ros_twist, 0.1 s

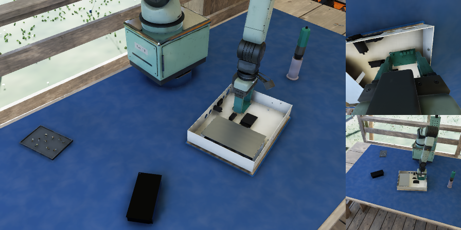R 347 50 28, 1 1 -100, -24 97 0, 66. Camera 876 -760 830, -55 49 -68, 67 74 0

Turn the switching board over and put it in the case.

twist: {linear: {x: 0.000, y: 0.000, z: 0.000}, angular: {x: 0.00, y: 0.00, z: 0.00}}
gripper: {position: 0.075}
